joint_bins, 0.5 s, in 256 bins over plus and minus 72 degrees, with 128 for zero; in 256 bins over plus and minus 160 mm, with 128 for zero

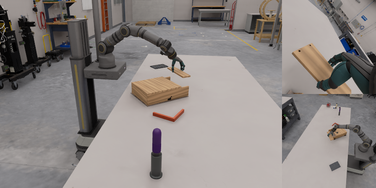R joints 25 49 9 64 29 46 -70, 635 -114 119, 2 -4 -100, 84 54 0, 56, tips 13 5 105, 18 73 105, 3 74 105. Torso joints 487. Base. Camera 660 -1696 607, -17 90 -40, 98 18 -1

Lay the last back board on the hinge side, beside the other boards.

128 128 128 128 128 128 128 131 128 128 128 128 128 128 128 128 128 128 124 47 128
